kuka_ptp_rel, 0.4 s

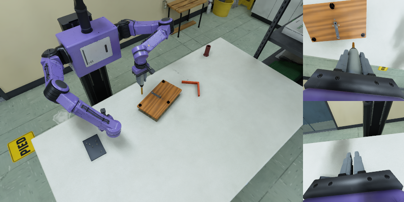R joints 101 20 40 71 18 -134 74, 407 -201 91, -86 -6 -51, -8 100 1, 10. L joints 105 45 88 116 -40 -112 -73, 424 120 230, 1 -1 -100, -2 -100 1, 32. Torso joints 703. Base. Camera 1097 -345 1088, -47 38 -79, 63 78 0

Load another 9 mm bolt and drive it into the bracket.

R: PTP_REL {A1 -0.97, A2 5.42, A3 12.18, A4 15.46, A5 -34.61, A6 1.78, A7 -15.99}
L: PTP_REL {A1 -3.68, A2 12.36, A3 0.16, A4 2.83, A5 -3.78, A6 -0.86, A7 -9.03}
L: GRIP(0.0)
SET_torso({t1 5.9})
